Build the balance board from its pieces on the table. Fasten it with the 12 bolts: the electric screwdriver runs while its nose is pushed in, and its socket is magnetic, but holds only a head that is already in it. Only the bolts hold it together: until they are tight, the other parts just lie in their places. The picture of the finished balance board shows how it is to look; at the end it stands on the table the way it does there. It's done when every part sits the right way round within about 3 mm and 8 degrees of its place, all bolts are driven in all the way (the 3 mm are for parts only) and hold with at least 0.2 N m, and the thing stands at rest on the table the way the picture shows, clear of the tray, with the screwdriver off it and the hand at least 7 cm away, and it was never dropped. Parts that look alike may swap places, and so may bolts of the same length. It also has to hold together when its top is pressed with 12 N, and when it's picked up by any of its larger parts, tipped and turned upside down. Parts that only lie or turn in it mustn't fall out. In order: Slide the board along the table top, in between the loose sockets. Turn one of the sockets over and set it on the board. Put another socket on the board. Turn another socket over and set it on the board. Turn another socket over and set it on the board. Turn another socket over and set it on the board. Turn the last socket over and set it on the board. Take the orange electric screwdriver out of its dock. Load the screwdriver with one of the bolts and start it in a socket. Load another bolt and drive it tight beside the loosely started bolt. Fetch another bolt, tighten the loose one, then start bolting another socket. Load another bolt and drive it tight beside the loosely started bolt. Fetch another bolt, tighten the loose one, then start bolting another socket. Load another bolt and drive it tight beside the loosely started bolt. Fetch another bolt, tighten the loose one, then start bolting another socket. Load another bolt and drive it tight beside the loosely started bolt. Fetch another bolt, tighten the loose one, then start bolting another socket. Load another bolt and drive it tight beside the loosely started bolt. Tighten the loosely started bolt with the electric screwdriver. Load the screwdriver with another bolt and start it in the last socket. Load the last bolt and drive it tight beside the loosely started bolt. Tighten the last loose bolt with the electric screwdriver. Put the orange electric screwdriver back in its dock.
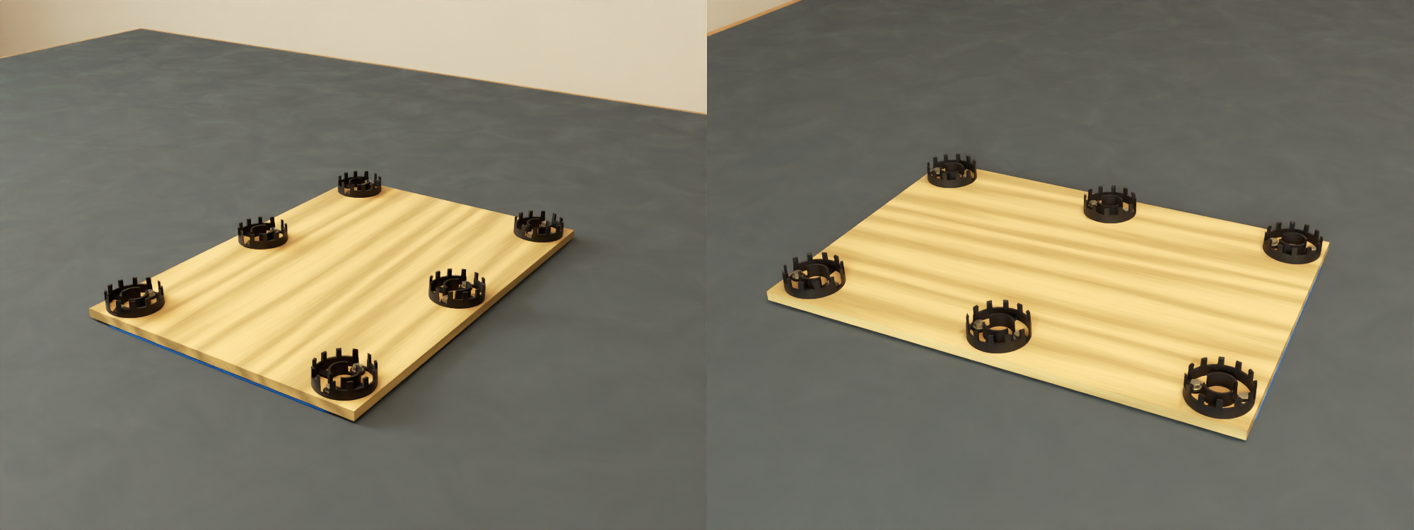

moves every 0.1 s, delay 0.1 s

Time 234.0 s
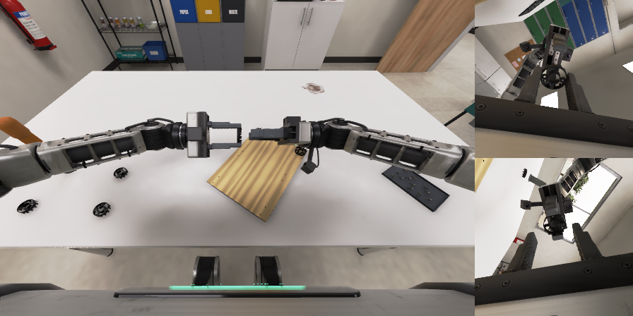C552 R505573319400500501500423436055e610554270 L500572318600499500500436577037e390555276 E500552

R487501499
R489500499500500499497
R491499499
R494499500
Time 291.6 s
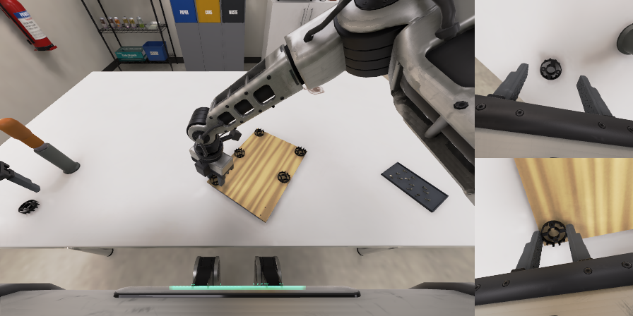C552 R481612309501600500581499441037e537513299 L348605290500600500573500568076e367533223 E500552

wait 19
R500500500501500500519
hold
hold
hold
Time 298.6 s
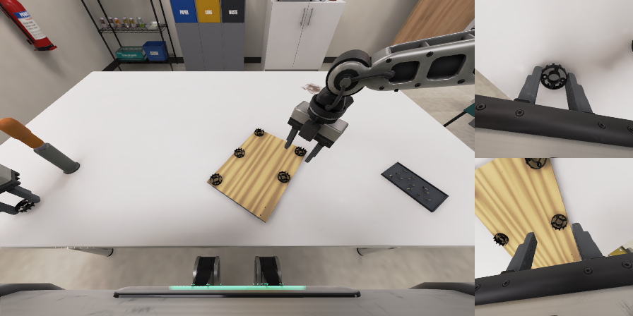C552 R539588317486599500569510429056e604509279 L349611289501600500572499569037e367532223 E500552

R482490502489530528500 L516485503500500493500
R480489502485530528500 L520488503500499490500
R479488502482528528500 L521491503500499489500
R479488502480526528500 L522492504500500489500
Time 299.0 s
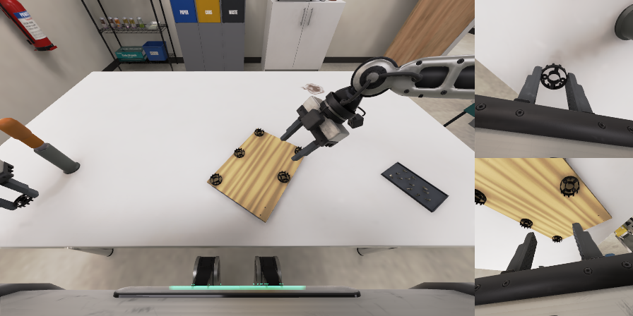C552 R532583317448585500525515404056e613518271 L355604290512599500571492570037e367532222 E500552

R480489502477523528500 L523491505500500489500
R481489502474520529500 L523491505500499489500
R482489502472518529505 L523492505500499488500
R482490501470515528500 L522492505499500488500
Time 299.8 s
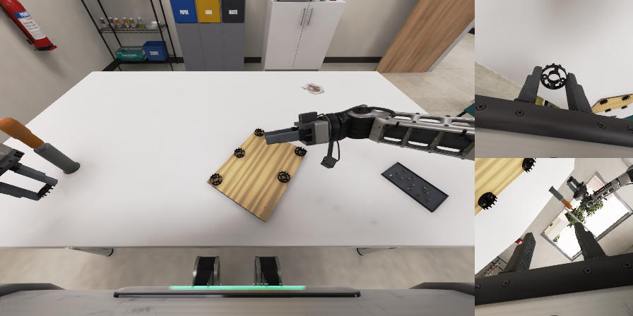C552 R514574319401513500491433426061e614543269 L376596293546589500562468572037e367532226 E500552

R484497500489501510500 L522490505500499489500
R488498500 L521490504499499489500
R493500500499500501500 L522490504499499489500
R497500500 L524491504500499489500
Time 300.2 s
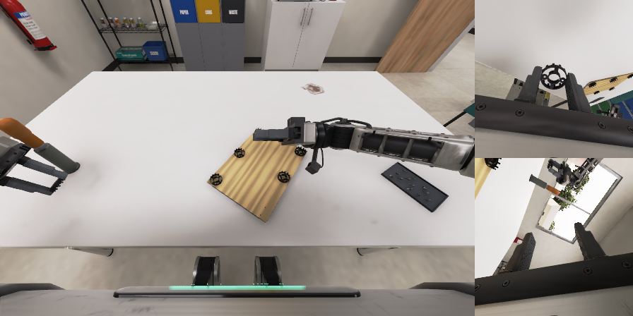C552 R508573319400500501499423436061e611547272 L384592295559581500556460572037e367532227 E500552

L528490505500500488500
L533490507499500488500
R500500500 L539489508499499489500
L546488508500499489500
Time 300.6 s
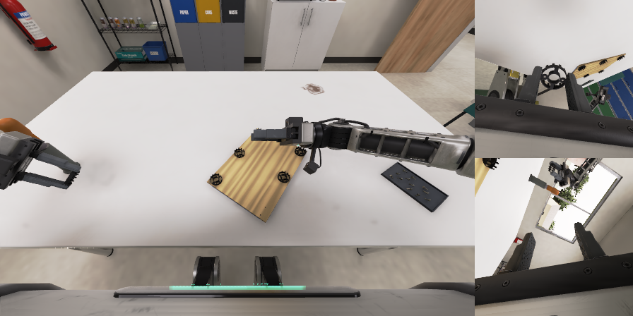C552 R508573319400500501499423436061e611547272 L397588298572570499548451573037e367532229 E500552

L550488509500500489500
L550489510500500489500
L550489511499499489500
L550488512499499489500
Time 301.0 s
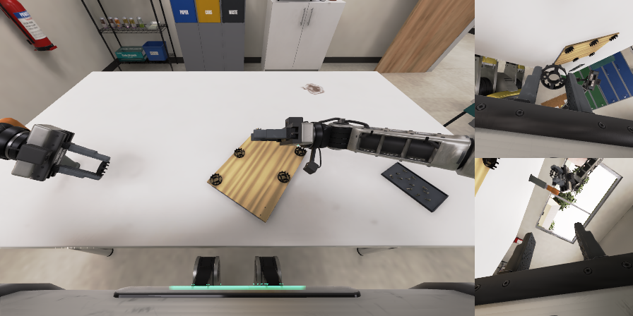C552 R507573319400500501499423436061e611547272 L418583302582557499539445574037e367531233 E500552

L550488512500499488500e502496523
L550489512500499488500
L550490511500499489500e505496528
L551492511500500489500
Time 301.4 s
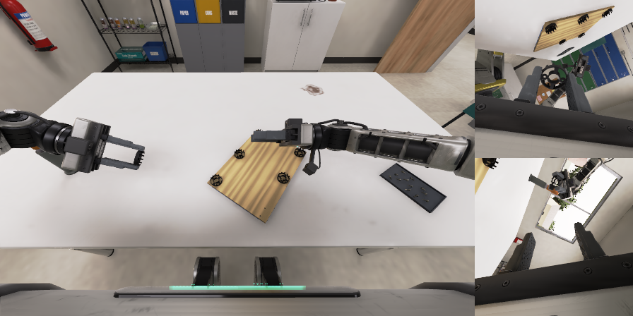C552 R509573324400500500500423436061e612546278 L442577311591541500527440575037e370530247 E500552

L551493512500500489500e510501534
Re502502501 L551495512499499489500
L551497512499499489500e515508536
L550498512500499489500
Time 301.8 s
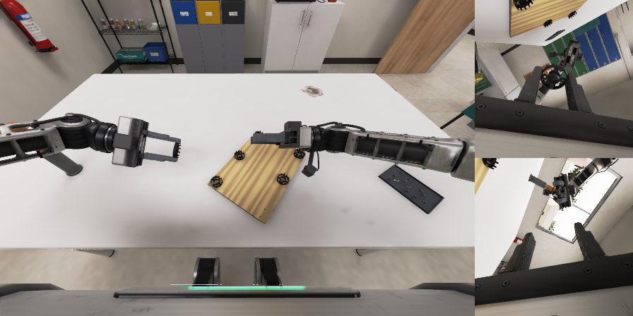C552 R509576324400500500500423436061e612548278 L468576316597523500515437576037e376535265 E500552

L549497513501499490500
L548499512500500490500
L545499510499500490500e524521529
L539500508500499492500
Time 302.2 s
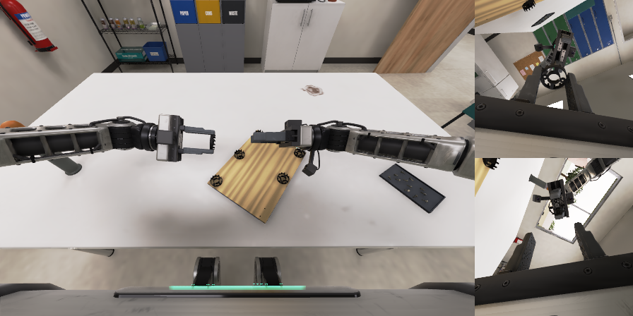C552 R509574324400500500500423436061e612546278 L490574321600507499505436577037e386542280 E500552

L530500506500499494500
L519499503
L510500502
hold
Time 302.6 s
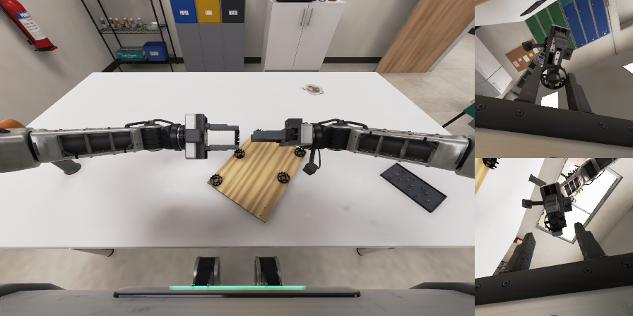C552 R507574319400500501499423436061e611547272 L499574318600500499501436577037e390547280 E500552

L501500500
hold
hold
L500500500500500499500
hold
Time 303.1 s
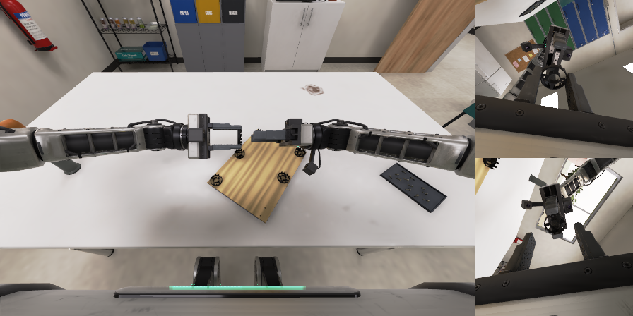C552 R509573324400500500500423436061e612545278 L502573323600500500500436577037e392546285 E500552

hold
hold
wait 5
R499500500500500500503
R496500499
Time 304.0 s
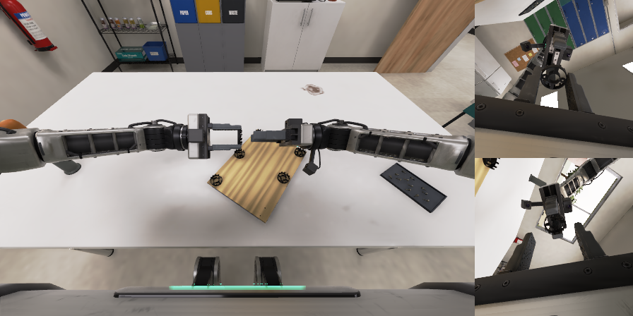C552 R509573324400500500500423436063e612545278 L502573323600499500499436577037e392546285 E500552

R492500499500500501491
R488499499
R486499500499499500497
R487499500
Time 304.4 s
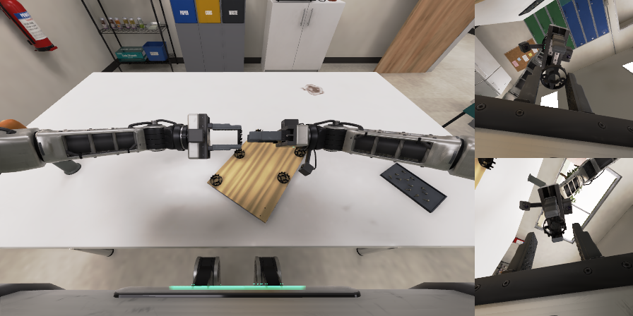C552 R505573324400499500501423436055e611547279 L502573323600499500499436577037e392546285 E500552

R489500500500500500500
R492500500
R495500500
hold
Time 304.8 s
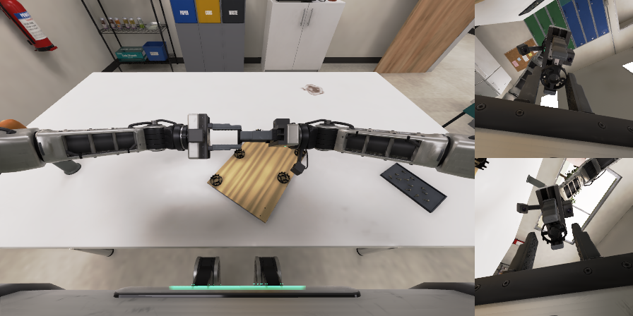C552 R500573324400499499501423436053e608548282 L502573323600499500499436577037e392546285 E500552

R500500500500500500503
R500500500500500500474
hold
hold
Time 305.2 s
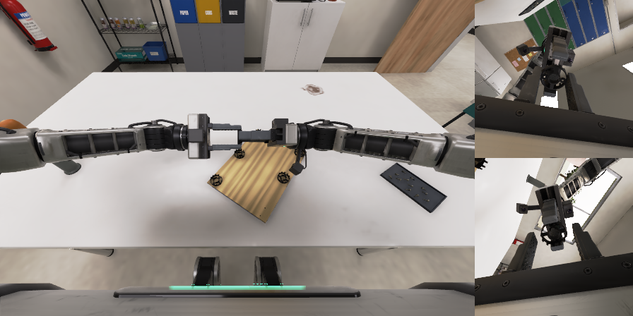C552 R500573324400499499501423436038e608548282 L502573323600499500499436577037e392546285 E500552

hold
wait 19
L500500500500500500519
hold
hold
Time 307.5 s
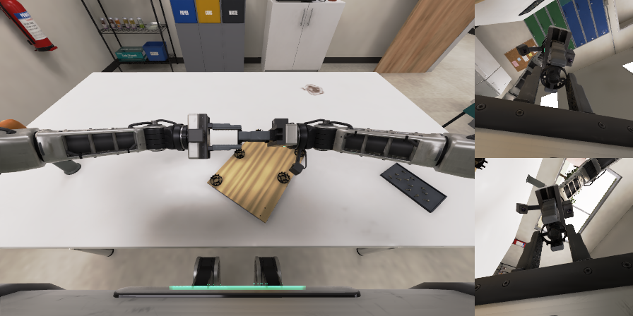C552 R500573324400499499501423436037e608548282 L502573323600499500499436577056e392546285 E500552

hold
L499500500
R502500500 L496500500
R504500499502500499500 L491499501501500501500
R506501498507500498500 L484499500
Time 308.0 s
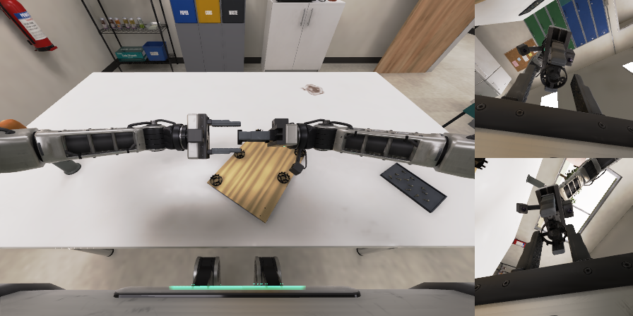C552 R500573324400499499501423436037e608548282 L501573323600499500499436577056e392546284 E500552

R507502496514500496500 L477498500502500503500
R507504493522499493500 L469495501505500507500
R506505491530497491500 L463491502508501510500
R504506489536495489500 L458488503511502513500
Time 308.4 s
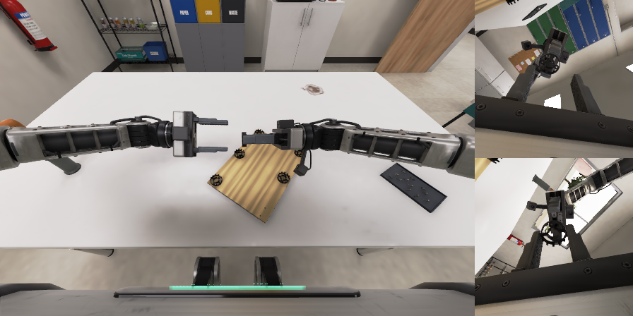C552 R502575317400506500496438422037e609547274 L490573319600505500504433574056e385542276 E500552

R502507489540494487500 L455486503512503515500
R502506488542492487500 L454485501513503516500
R503506488541489487500 L453485500513504517500
R503507488540487486500 L452487500513505517500
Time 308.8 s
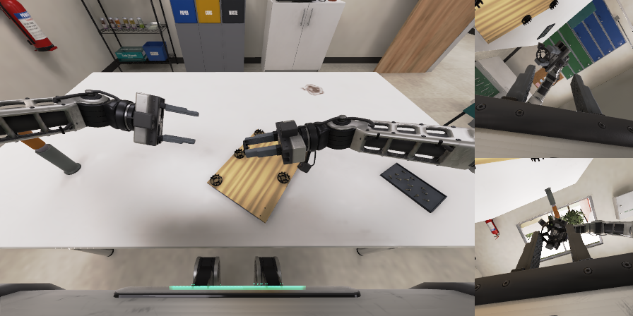C552 R505577316404527499501502400037e614540277 L469565324595530500524422558056e377527266 E500552

R503509489540485486500 L452489501513506517500e492485480
R503509489539483487500 L451491502512507517500
R504509489538481487500 L449492502511508517500
R504509490537478487500 L448494501511508517500
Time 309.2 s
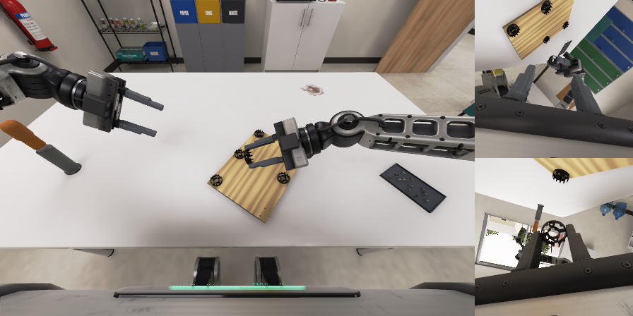C552 R506581311412547500530556422037e615533277 L447560325585553500549422540056e373522258 E500552

R504509490536476487500 L448495500511509517500
R504510490534475486500 L448494501510510518500
R505510490533474486500 L447493502509511518500
R505509489532472487500e494486507 L447494502509511517500
